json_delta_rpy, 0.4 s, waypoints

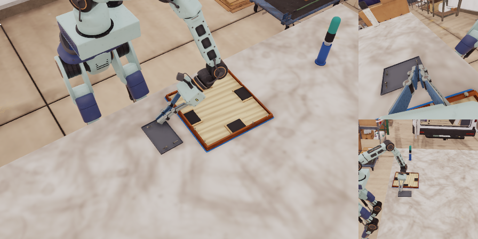R 436 46 30, -11 -81 -58, -99 14 0, 6. Base. Camera 1208 -375 1099, -53 34 -78, 56 83 -1

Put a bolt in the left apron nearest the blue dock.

{"arm": {"position": {"x": 1.5, "y": 42.0, "z": 29.7}, "rotation": {"roll": 9.4, "pitch": -1.3, "yaw": -0.1}, "grip": 0.00}, "base": {"forward": 0.0, "left": -0.1, "turn_left": 0.0}}
